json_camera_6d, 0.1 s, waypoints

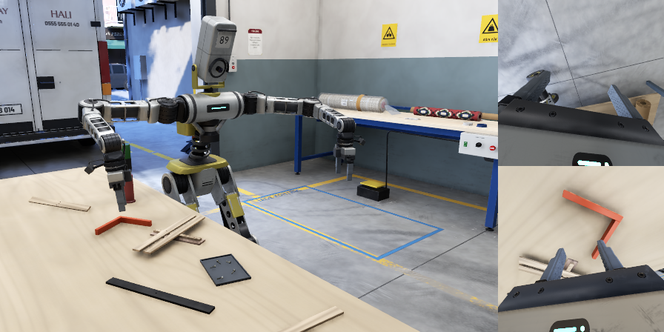R -421 129 1378, 11 97 22, -24 -19 95, 60. L 401 34 1758, 1 97 23, 17 23 -96, 110. Base. Camera 1306, -1 -97 -24
{"right": {"position": [-0.421, 0.129, 1.378], "rotation": [-0.965, 0.161, -0.206, -0.235, -0.191, 0.953], "gripper": 0.060}, "left": {"position": [0.401, 0.034, 1.758], "rotation": [0.986, -0.046, 0.163, 0.169, 0.230, -0.958], "gripper": 0.110}, "base": [0.000, 0.000, 0.000]}

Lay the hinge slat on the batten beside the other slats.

{"right": {"position": [-0.510, 0.113, 1.414], "rotation": [-0.968, 0.113, 0.223, 0.195, -0.219, 0.956], "gripper": 0.070}, "left": {"position": [0.402, 0.033, 1.758], "rotation": [0.984, -0.044, 0.171, 0.176, 0.235, -0.956], "gripper": 0.110}, "base": [-0.001, -0.001, -0.001]}
